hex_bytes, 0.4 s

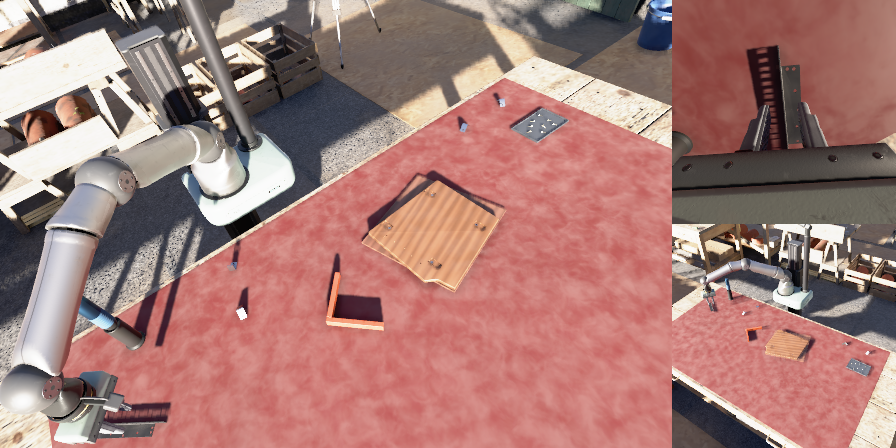R -547 745 155, 0 100 -1, 1 -1 -100, 30. Base. Camera 808, -11 77 62, 99 15 0

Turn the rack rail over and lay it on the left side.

6E67F68B1800800800B9E800800800
